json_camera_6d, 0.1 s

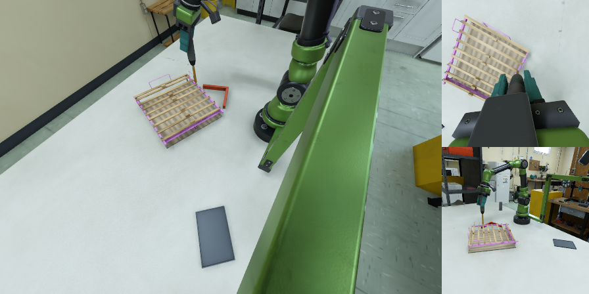R -130 -386 552, -30 37 88, 26 -85 45, 35. Camera 528, 0 -47 -88
{"arm": {"position": [-0.130, -0.386, 0.552], "rotation": [-0.918, -0.365, -0.158, 0.262, -0.854, 0.450], "gripper": 0.035}}

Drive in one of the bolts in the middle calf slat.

{"arm": {"position": [-0.130, -0.386, 0.553], "rotation": [-0.918, -0.365, -0.157, 0.263, -0.853, 0.450], "gripper": 0.000}}
